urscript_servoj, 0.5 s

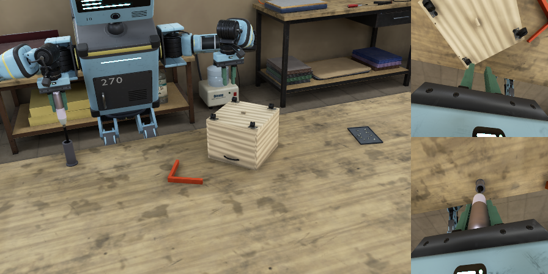R joints 125 63 -75 130 106 -103 68, 373 -268 1012, 0 0 -100, 3 -100 0, 32. L joints 122 70 -69 109 99 -112 42, 444 391 1043, 0 -1 -100, 2 -100 1, 24. Torso joints 381. Base. Camera 1906 -111 1622, -85 23 -47, 28 96 -5
servoj([2.1893, 1.1062, -1.3089, 2.2776, 1.8532, -1.8051, 1.1844]) # right
rq_move(180) # right
servoj([2.1264, 1.2135, -1.2009, 1.8947, 1.7310, -1.9598, 0.7306]) # left
rq_move(199) # left
set_torso([0.381])
set_base([0.000, 0.000, 0.0000])

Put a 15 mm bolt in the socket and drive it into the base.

servoj([2.2329, 1.0813, -1.2785, 2.2374, 1.9101, -1.8581, 1.1888]) # right
rq_move(255) # right
servoj([2.0777, 1.2124, -1.1650, 1.8975, 1.7162, -1.9606, 0.7288]) # left
set_torso([0.386])
